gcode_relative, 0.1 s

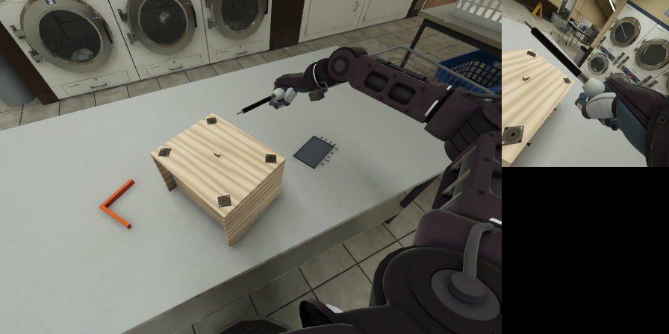R 548 -323 305, 14 19 -97, 89 40 20, 0, tips 30 55 86, 17 29 60, 5 28 60, -8 24 57, -18 24 56. Base. Head -26 51. Camera 119 -37 697, 56 -27 -78, -44 -90 0

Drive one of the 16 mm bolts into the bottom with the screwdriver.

G91 G1 X12.0 Y3.4 Z1.4 A-1.2 B-5.0 C3.9 S0.0
